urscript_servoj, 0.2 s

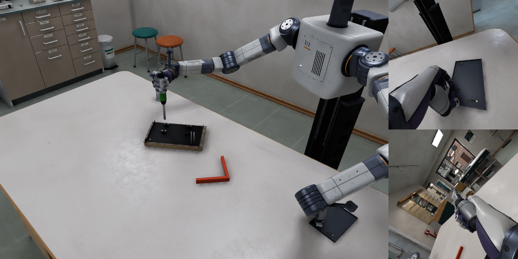R joints 46 34 -28 61 133 -53 6, 698 -195 278, -7 100 6, 100 7 4, 0, tips 54 100 78, 22 34 62, 5 29 63, -11 30 68, -28 41 74. L joints 71 64 -100 74 112 -94 -123, 390 452 14, -18 17 -97, 70 71 0, 1, tips 17 -35 106, 19 -59 108, 6 -43 74, -10 -40 66, -21 -39 59. Torso joints 672. Base. Camera 1034 867 856, -32 -74 -59, -92 39 0
servoj([0.7983, 0.5879, -0.4840, 1.0724, 2.3176, -0.9198, 0.1029]) # right
rq_move(255) # right
set_thumb([0.054, 0.100, 0.078]) # right
set_index([0.022, 0.034, 0.062]) # right
set_middle([0.005, 0.029, 0.063]) # right
set_ring([-0.011, 0.030, 0.068]) # right
set_little([-0.028, 0.041, 0.074]) # right
servoj([1.2335, 1.1092, -1.7441, 1.2961, 1.9620, -1.6332, -2.1548]) # left
rq_move(252) # left
set_thumb([0.017, -0.035, 0.106]) # left
set_index([0.019, -0.059, 0.108]) # left
set_middle([0.006, -0.043, 0.074]) # left
set_ring([-0.010, -0.040, 0.066]) # left
set_little([-0.021, -0.039, 0.059]) # left
set_torso([0.672])
set_base([0.000, 0.000, 0.0000])

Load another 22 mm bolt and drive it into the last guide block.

servoj([0.7993, 0.5912, -0.4864, 1.0771, 2.3146, -0.9178, 0.1054]) # right
set_index([0.022, 0.036, 0.061]) # right
set_middle([0.005, 0.032, 0.059]) # right
set_ring([-0.011, 0.032, 0.064]) # right
set_little([-0.028, 0.041, 0.073]) # right
servoj([1.2137, 1.1031, -1.7438, 1.2819, 1.9621, -1.6157, -2.1648]) # left
rq_move(253) # left
set_ring([-0.010, -0.040, 0.065]) # left
